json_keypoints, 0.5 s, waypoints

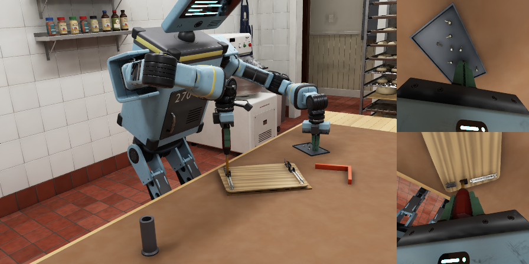R 365 -105 910, 0 0 -100, 69 -72 0, 30. L 509 353 775, 0 0 -100, 96 29 0, 2. Base. Camera 1174 -1157 1352, -64 71 -29, 75 65 -6
{"right": {"points": [364.7, -105.2, 1030.1, 347.1, -86.6, 910.2, 382.1, -122.9, 910.0]}, "left": {"points": [508.3, 352.7, 895.0, 519.1, 355.8, 775.0, 498.2, 349.4, 775.0]}, "base": [0.0, 0.0, 0.000]}

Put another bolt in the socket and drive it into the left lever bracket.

{"right": {"points": [365.4, -104.7, 1026.3, 358.6, -96.5, 906.4, 372.7, -111.2, 906.3]}, "left": {"points": [507.1, 349.0, 913.8, 518.0, 352.0, 794.0, 498.7, 346.8, 793.7]}, "base": [0.0, 0.1, 0.000]}
